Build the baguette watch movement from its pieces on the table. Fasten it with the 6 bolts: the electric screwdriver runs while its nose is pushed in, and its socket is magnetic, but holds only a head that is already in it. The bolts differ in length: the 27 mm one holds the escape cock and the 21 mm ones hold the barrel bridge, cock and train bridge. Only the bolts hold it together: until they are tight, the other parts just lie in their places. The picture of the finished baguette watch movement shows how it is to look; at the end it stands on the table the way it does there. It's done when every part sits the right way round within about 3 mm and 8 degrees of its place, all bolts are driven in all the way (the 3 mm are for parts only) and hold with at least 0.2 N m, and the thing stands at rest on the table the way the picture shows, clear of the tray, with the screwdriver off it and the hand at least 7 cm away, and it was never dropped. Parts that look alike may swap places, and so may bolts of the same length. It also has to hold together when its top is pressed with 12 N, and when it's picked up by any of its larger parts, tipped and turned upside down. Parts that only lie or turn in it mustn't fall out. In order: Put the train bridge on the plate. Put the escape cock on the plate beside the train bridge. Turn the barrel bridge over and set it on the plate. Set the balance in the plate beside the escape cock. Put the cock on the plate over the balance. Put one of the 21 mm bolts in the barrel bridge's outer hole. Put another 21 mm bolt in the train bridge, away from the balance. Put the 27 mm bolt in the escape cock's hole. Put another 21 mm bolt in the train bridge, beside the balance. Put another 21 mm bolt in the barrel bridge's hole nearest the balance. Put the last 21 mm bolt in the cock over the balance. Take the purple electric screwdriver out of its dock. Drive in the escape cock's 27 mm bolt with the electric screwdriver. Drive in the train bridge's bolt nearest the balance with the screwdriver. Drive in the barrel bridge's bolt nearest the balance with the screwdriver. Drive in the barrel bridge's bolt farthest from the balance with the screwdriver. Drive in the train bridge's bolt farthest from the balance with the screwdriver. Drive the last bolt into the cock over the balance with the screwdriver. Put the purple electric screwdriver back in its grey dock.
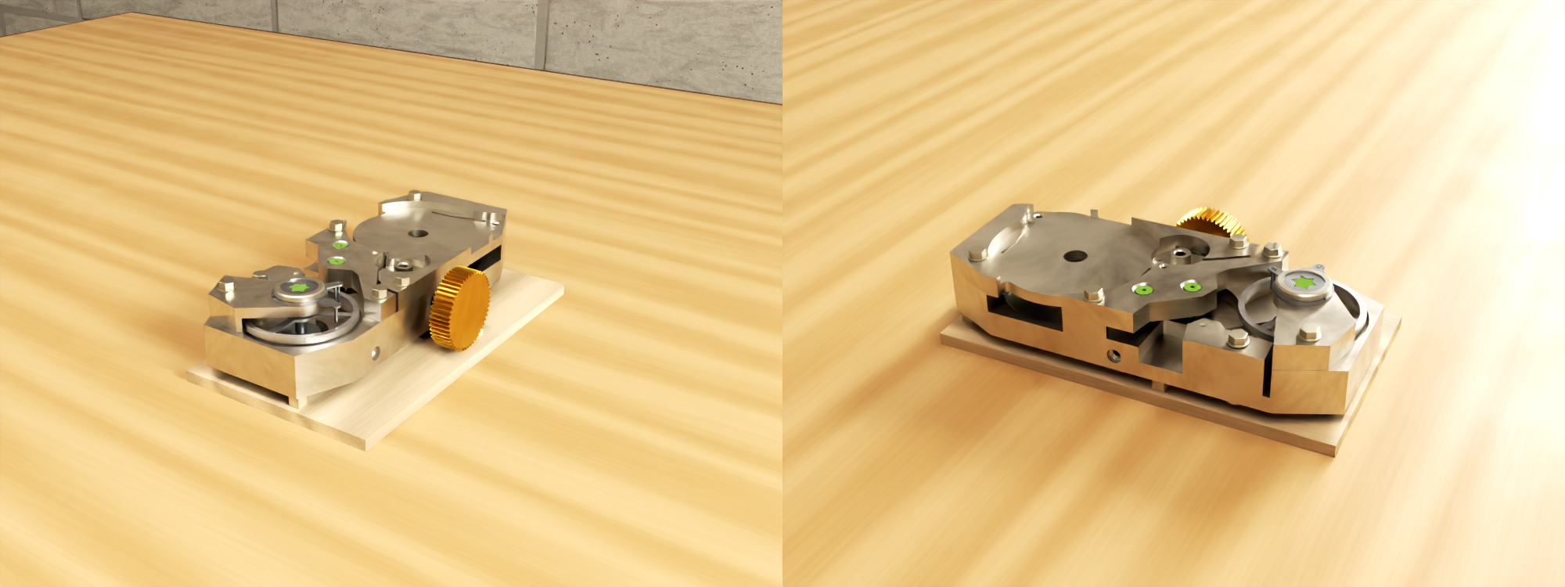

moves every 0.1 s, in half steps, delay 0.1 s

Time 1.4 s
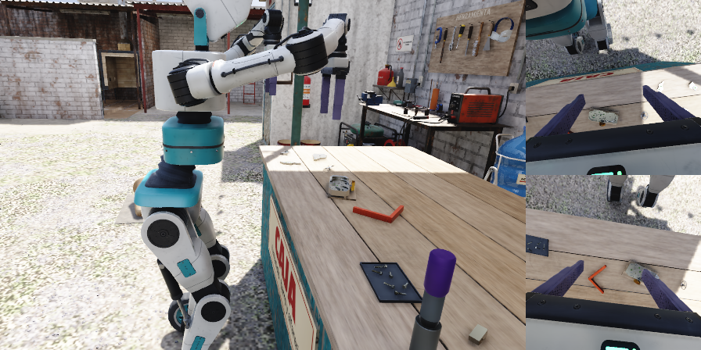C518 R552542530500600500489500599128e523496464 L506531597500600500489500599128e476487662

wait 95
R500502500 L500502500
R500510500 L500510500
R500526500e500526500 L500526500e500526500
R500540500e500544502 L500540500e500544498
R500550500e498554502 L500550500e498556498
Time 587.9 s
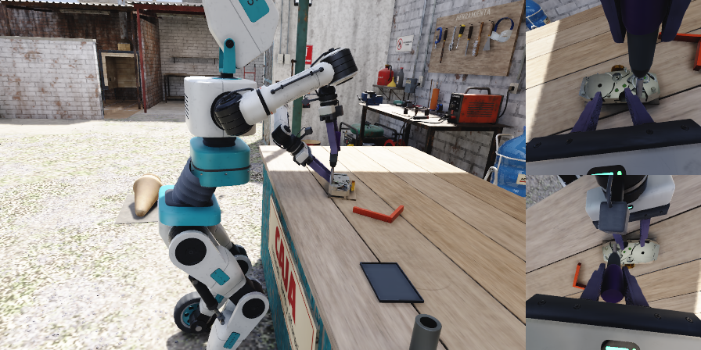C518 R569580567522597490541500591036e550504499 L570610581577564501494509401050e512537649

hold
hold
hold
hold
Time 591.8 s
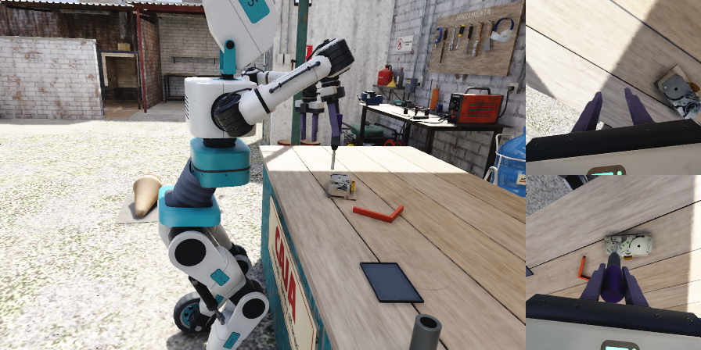C518 R569564567522597490541500591036e546498499 L552585636505600501570497429050e484521673

hold
L500500502 B500500503
R498498508500498500500 L494500508500498500500 B500500515
R495498526500494500500 L481500521500494500500 B500500528
R490498539500492498500 L469500530500492500500 B500500533
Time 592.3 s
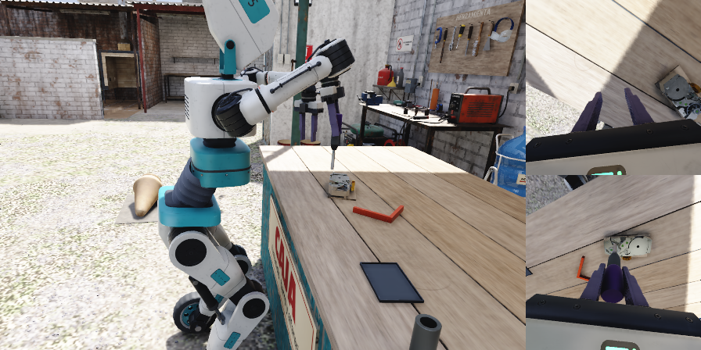C518 R568564569522597491539500592036e547498501 L550585638505600502572498430050e481521674

R491498524 L479500521498494500500 B500500524
R502498494500500500500 L504500498500500500500
R510498469500506502500 L525500477500506500500
R510498467500508500500 L529500473500508500500
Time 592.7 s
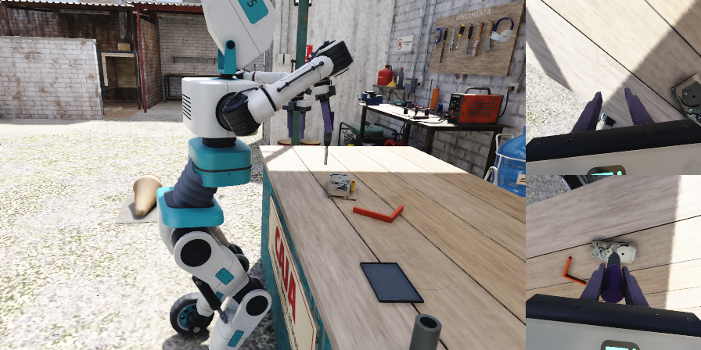C518 R565564582523597493529500596036e549498511 L539585648505600502579497438050e468522678

R505498480500506500500 L517500485500506500500
R500498494500502500500
L500500500
hold
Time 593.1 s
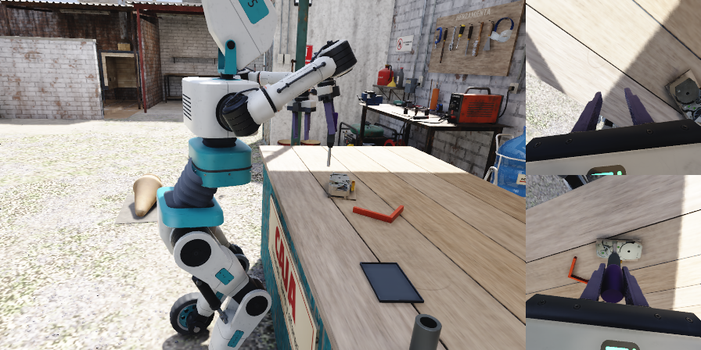C518 R566564577523597492533500594036e550498507 L544585644505600501576497435050e473521676

R500498498 L500500498
hold
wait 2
R500496500
R504484496
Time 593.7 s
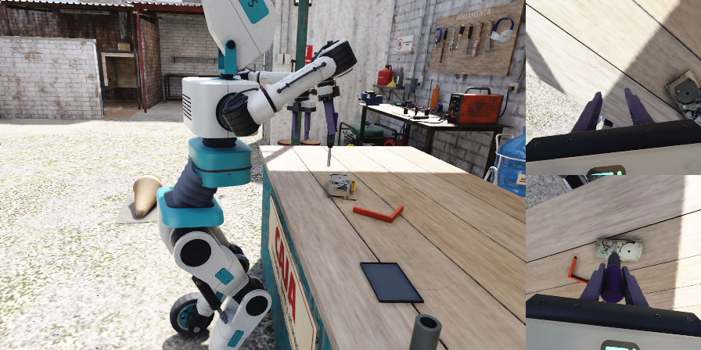C518 R566564577523597492533500594036e550498507 L544585644505600501576497435050e473521676

R513474489
R541488476
R566512463
R574538458
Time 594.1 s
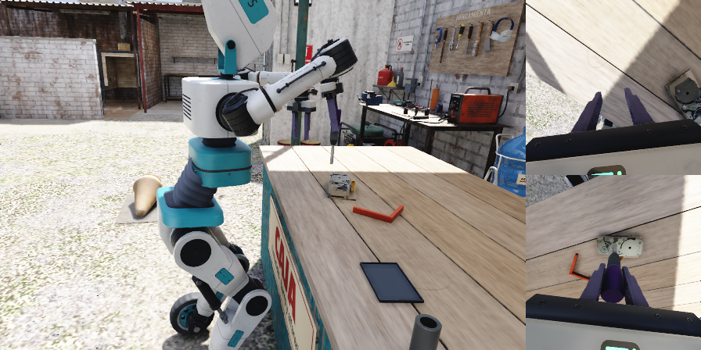C518 R571561574523597492533500594036e551498504 L544585644505600501576497435050e473521676

R566550463
R541548476
R517538489
R504520498
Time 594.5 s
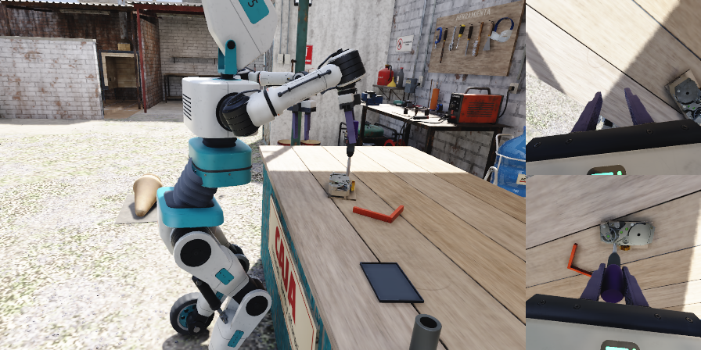C518 R584571566522597492533500594036e555505498 L544585644505600501576497435050e473521676

hold
hold
hold
hold
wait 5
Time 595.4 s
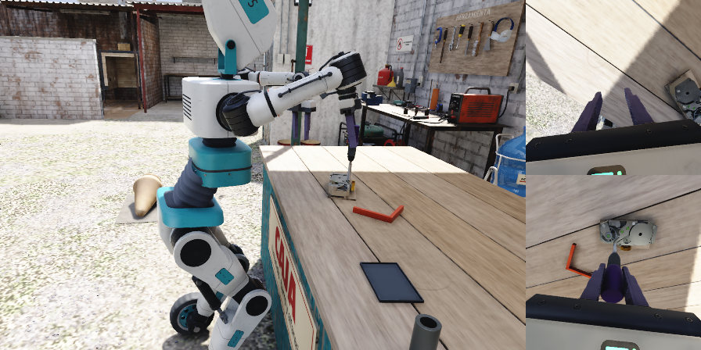C518 R585574566523597492533500594036e555506497 L544585644505600501576497435050e473521676

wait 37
R500502498
R500506498
R500510498
R500510500
R498508500
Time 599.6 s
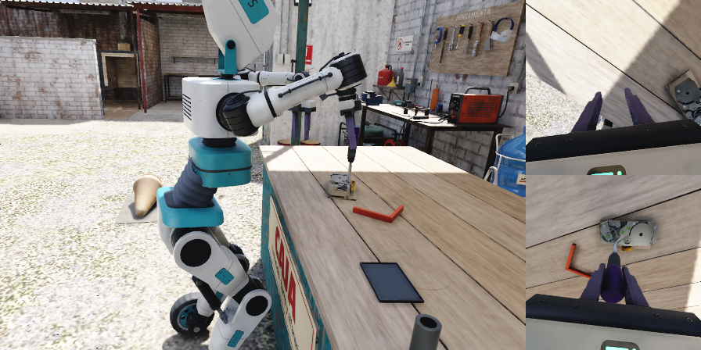C518 R585575566523597492533500594036e556507497 L544585644505600501576497435050e473521676

R498508500
R500508498
R502508498
R500510500
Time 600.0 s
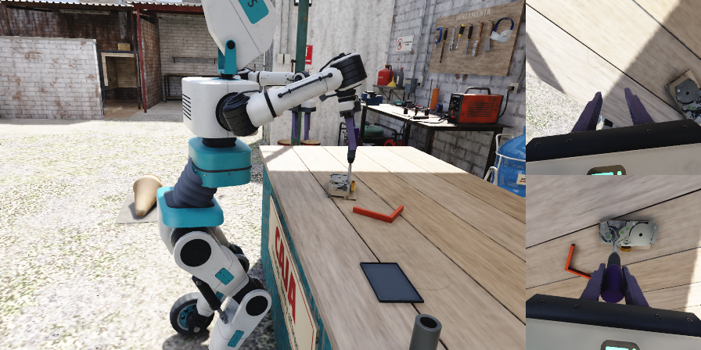C518 R585576566523597493533499594036e556507497 L544585644505600501576497435050e473521676

R500510500
R500510500
R500510498
R500508500
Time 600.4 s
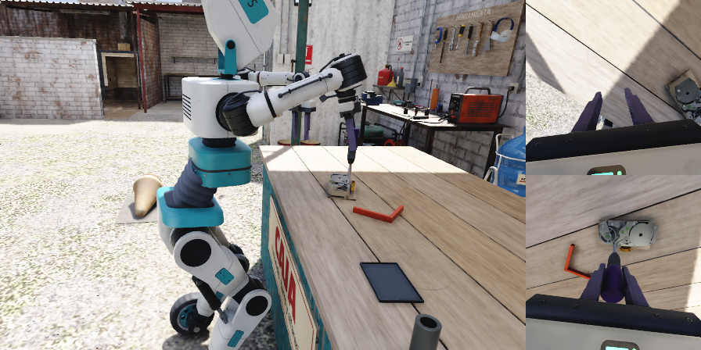C518 R585577566523597493533499594036e556507497 L544585644505600501576497435050e473521676

R500512500
hold
hold
hold
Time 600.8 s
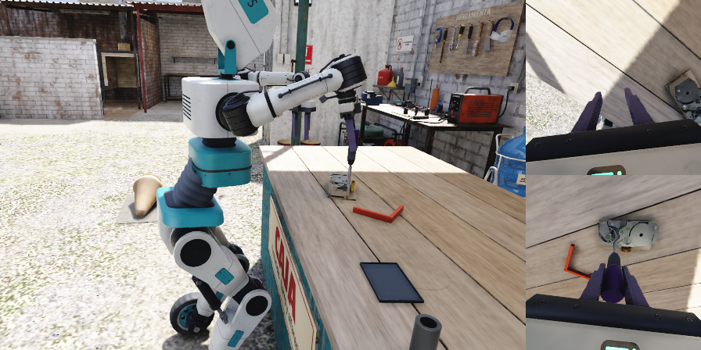C518 R585577566523597492533500594036e556508497 L544585644505600501576497435050e473521676

hold
hold
hold
hold
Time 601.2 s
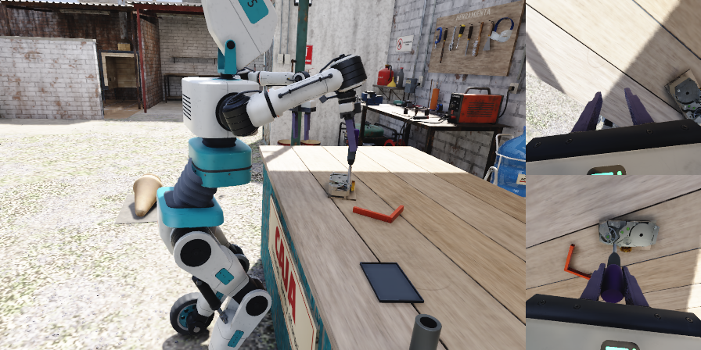C518 R585577566523597492533500594036e556508497 L544585644505600501576497435050e473521676

hold
hold
hold
hold
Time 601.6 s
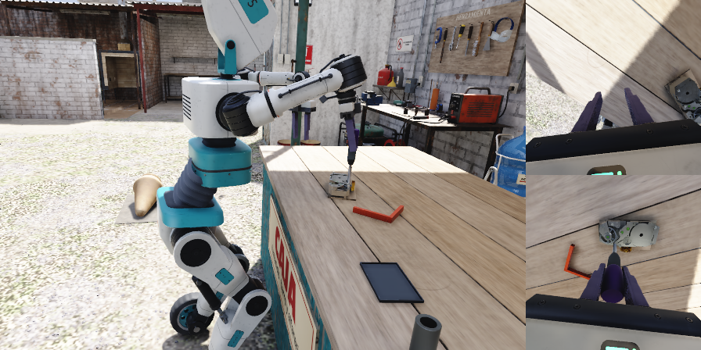C518 R585577566523597492533500594036e556508497 L544585644505600501576497435050e473521676

R500508500
hold
R500510500
hold
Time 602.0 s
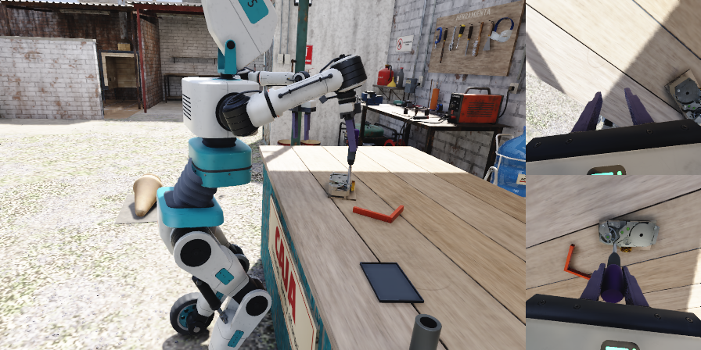C518 R585577566523597492533500594036e556508497 L544585644505600501576497435050e473521676

hold
hold
hold
hold
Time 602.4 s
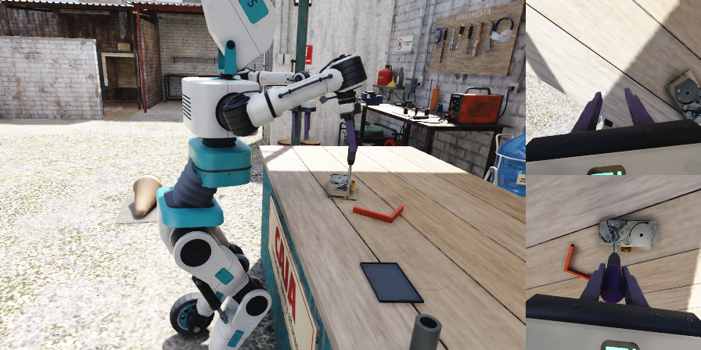C518 R585578566523597492533500594036e556508497 L544585644505600501576497435050e473521676

R500508498
hold
R500510500
hold
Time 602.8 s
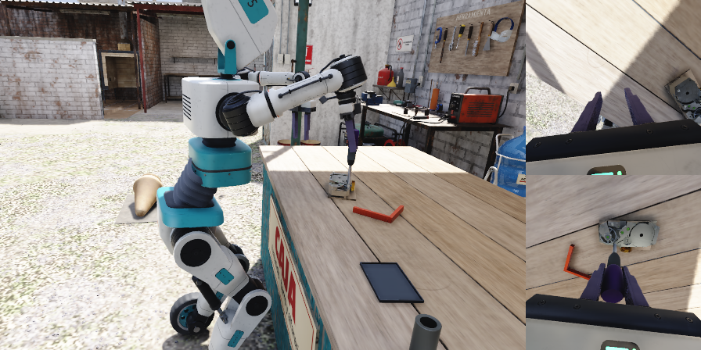C518 R585578566523597492533499594036e556508497 L544585644505600501576497435050e473521676

hold
R498510500
hold
R500510498
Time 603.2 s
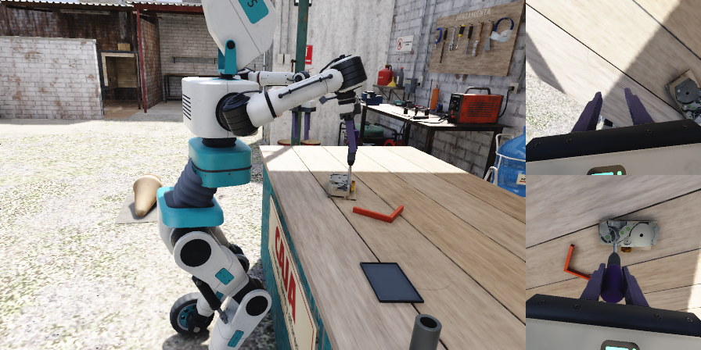C518 R585578566523597492533500594036e556508497 L544585644505600501576497435050e473521676

hold
hold
R500510500
hold
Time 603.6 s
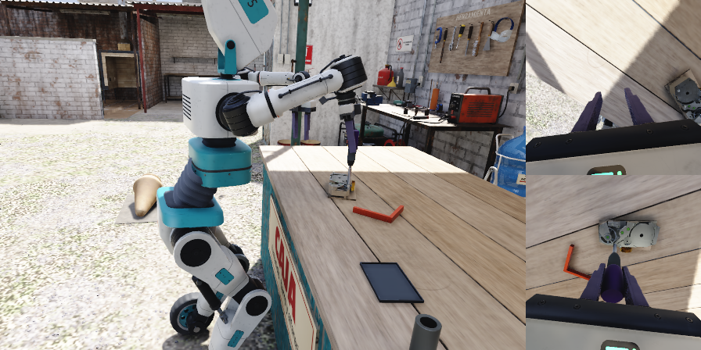C518 R585578566523597492533499594036e556508497 L544585644505600501576497435050e473521676

hold
hold
hold
hold
